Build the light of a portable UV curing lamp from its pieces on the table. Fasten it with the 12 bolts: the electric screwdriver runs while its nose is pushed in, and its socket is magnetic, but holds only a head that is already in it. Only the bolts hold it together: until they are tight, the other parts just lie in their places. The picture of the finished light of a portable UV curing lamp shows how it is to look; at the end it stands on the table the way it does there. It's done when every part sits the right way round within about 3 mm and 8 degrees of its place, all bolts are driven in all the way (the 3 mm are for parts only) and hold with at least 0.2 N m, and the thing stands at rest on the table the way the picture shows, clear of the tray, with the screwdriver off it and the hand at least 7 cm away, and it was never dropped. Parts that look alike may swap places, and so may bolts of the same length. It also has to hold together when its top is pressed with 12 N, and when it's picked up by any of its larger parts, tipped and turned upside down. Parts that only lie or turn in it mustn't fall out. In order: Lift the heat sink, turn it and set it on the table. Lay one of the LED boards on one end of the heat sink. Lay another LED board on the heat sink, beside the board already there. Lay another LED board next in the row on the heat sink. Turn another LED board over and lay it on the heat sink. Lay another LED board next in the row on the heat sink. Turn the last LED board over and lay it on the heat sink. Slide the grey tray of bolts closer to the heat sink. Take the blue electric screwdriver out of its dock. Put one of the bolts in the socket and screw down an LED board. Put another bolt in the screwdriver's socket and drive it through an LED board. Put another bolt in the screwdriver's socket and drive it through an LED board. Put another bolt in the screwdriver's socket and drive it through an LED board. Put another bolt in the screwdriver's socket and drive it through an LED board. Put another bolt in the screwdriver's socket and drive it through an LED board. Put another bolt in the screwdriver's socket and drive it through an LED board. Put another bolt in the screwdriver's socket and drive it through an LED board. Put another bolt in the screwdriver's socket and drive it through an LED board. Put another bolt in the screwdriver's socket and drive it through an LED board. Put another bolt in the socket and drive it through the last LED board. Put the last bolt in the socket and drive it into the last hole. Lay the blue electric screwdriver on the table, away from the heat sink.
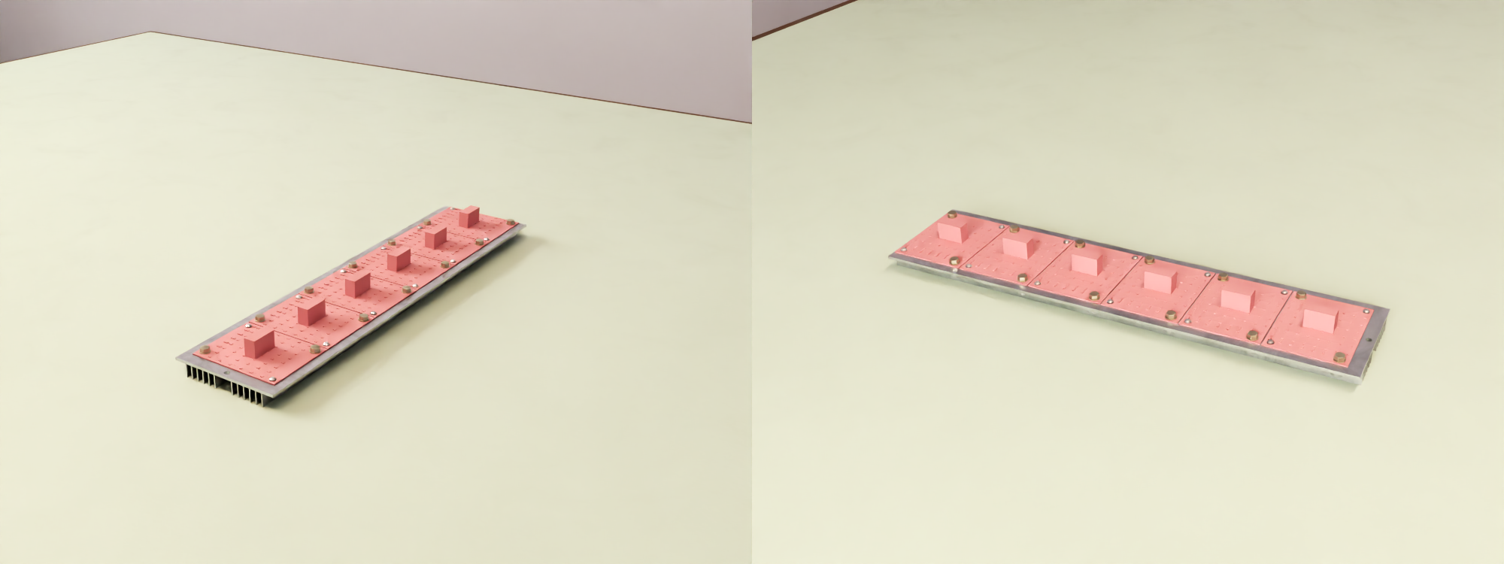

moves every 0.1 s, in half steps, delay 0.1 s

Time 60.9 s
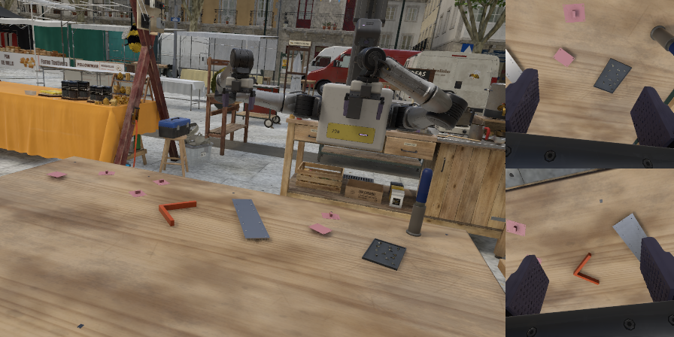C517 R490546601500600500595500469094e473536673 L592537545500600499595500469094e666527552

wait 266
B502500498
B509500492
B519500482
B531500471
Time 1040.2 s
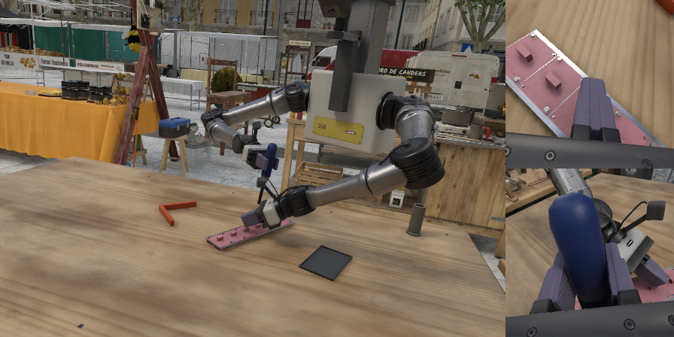C517 R520580527548518414413494450031e465568640 L503617498415549517520500598000e602552455

R453548547548492543500e477400510 L523432474497528494500
R455550551548490543500 L542434459495546488500
R460550551548490541500 L557436446493558487500
R458548550548488541500e491452491 L564434443494562490500
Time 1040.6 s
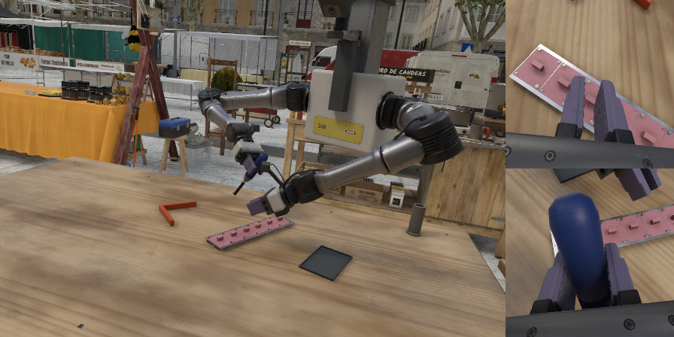C517 R510590537540558429419486443031e459547642 L509603492424555534542501591018e606535452

R454546550549486539500 L562436446497562494500
R453544552549486539500 L556440448498560495500e539472494
R455544551550484538500 L545452456500550496500
R454546550551484536500 L532466469501536498500
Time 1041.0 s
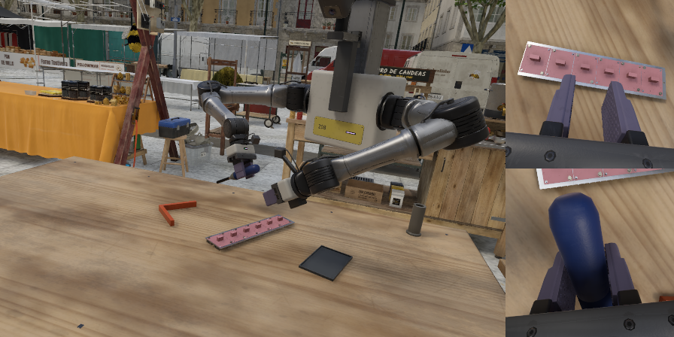C517 R501599548524587457429486431031e458538640 L521590481447559561576501565030e617525450

R455548551552484534500 L520484483503520499500
R460548547552484534500 L509492496500508500500
R470554536541486526500 L503500499500502500500
R480564521522492514500e499518463
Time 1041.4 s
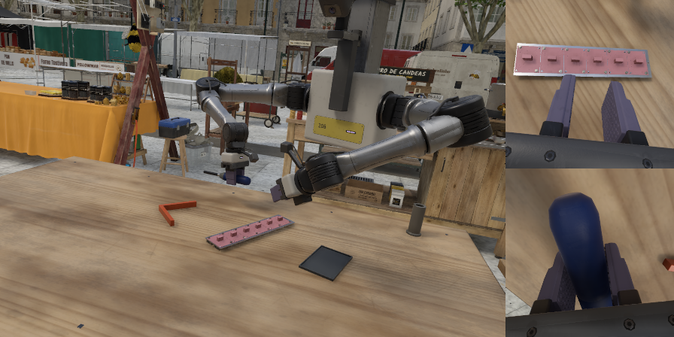C517 R492610557505600492439497421031e457535632 L524587478455559567583500555030e619524450

R491572513 Le497498501
R499572506 L499500502
R500556500
R499540497
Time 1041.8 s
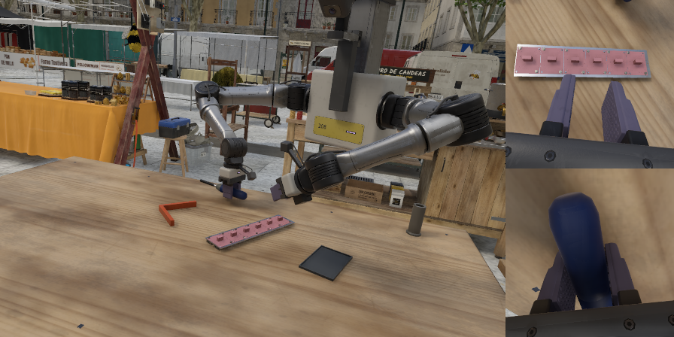C517 R490624560502600498441499419031e457539626 L524586478455559567583500555030e619523450

R500518500
R499510502
hold
hold
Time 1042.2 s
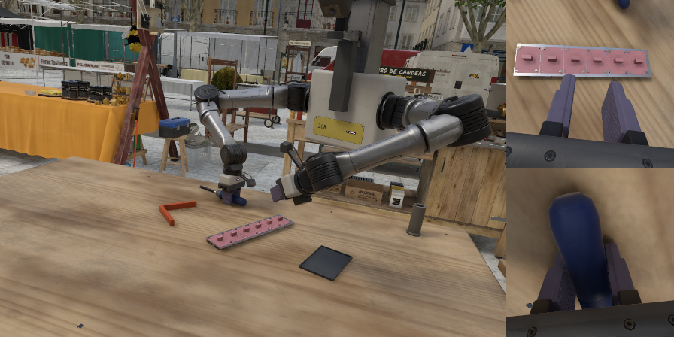C517 R490628560502600498441499419031e457543625 L524587478455559567583500555030e619524450

R498500499
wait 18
R498502499500500500514
R498502499500500500513
hold
hold
